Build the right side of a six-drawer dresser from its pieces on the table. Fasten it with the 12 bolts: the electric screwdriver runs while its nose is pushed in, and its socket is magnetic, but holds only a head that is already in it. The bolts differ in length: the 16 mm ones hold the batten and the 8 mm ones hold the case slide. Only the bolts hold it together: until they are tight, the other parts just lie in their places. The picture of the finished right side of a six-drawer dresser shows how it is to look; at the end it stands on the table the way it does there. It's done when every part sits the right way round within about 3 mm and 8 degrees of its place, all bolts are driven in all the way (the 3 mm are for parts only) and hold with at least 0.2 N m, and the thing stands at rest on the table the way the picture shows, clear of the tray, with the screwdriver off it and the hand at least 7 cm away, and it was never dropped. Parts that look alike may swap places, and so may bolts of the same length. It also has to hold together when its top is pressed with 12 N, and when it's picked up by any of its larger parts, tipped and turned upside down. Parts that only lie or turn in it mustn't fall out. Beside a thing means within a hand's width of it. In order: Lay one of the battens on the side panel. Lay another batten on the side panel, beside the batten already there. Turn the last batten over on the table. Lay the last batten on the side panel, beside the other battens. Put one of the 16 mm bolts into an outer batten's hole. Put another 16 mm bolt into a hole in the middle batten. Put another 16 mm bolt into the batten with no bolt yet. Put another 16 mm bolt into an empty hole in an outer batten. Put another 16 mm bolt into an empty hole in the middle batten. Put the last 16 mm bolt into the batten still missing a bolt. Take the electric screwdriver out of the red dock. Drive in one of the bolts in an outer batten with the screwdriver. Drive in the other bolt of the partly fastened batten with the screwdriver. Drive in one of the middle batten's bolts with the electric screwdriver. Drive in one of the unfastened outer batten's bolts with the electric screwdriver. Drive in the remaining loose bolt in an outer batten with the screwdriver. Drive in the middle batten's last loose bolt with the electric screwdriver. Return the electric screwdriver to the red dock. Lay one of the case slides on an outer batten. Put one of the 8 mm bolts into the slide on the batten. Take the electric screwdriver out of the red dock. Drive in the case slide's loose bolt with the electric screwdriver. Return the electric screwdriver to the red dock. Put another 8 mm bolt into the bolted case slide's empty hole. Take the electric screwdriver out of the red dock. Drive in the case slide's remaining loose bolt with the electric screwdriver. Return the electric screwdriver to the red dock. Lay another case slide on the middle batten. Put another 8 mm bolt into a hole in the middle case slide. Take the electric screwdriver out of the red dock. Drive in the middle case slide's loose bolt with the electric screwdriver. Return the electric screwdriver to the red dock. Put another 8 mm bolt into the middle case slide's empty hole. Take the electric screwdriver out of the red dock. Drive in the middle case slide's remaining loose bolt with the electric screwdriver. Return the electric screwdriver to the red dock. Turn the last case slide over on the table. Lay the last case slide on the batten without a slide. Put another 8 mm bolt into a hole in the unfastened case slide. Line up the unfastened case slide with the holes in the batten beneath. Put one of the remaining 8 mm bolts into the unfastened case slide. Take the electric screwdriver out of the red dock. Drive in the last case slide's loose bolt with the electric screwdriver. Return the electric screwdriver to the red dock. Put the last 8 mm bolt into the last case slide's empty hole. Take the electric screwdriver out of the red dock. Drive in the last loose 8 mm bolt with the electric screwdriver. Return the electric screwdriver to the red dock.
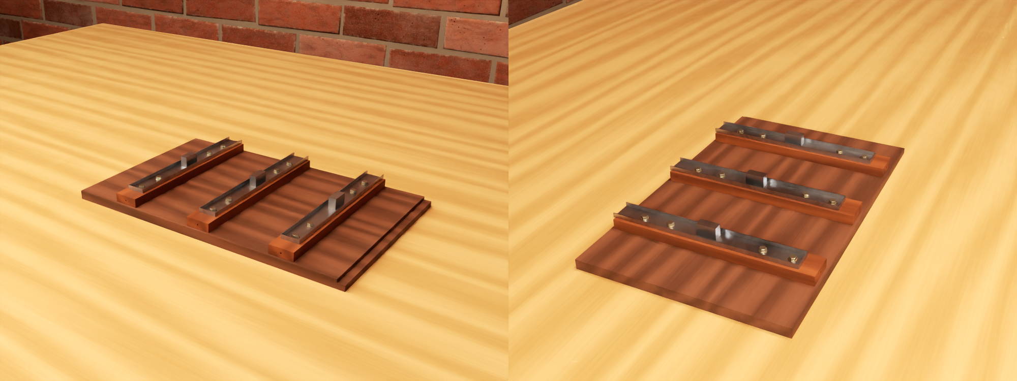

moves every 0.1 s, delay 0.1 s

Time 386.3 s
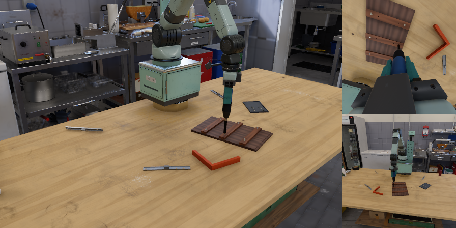C523 R561619557498600500484500401036e529498597

hold
R500502500
hold
R500503500
